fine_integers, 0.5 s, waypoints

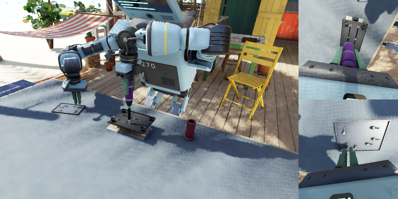R 454 -299 36, -4 -3 -100, 52 -85 1, 9. L 498 68 219, 0 -1 -100, -100 0 0, 33. Base. Camera 1107 476 566, -78 -40 -47, -47 88 4
45426,-29903,3632,30067,8434,-710,929,49845,6829,21936,22158,-22211,79,3338,0,0,0

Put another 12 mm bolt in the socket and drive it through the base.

45646,-29999,2728,29457,10295,-694,965,49860,6825,21788,22160,-22211,82,30,-2,18,0
